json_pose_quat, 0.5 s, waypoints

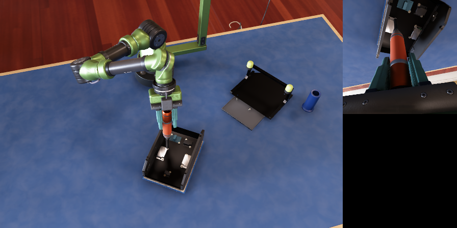R 391 -40 191, 37 -4 -93, 10 99 0, 34. Camera 962 -178 1086, -55 15 -82, 26 97 0
{"arm": {"position": [0.391, -0.040, 0.191], "rotation": [0.187, 0.051, 0.981, -0.009], "gripper": 0.034}}

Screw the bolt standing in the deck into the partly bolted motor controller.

{"arm": {"position": [0.393, -0.040, 0.192], "gripper": 0.025}}
